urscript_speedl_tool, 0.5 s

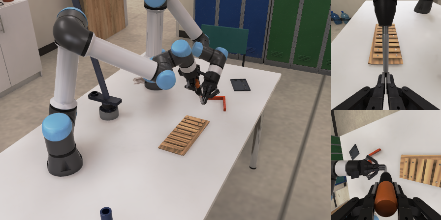R 130 790 1531, 27 84 46, -39 54 -75, 33. L 187 936 1637, -36 65 -67, -88 0 48, 2. Camera 1013, -1 52 85, 100 2 0

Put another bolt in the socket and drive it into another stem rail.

speedl(in_tool([-0.001, 0.001, 0.000, 0.00, 0.00, 0.00]), a=5) # right
rq_move(211) # right
speedl(in_tool([0.000, 0.000, 0.000, 0.00, 0.00, 0.00]), a=5) # left
rq_move(255) # left
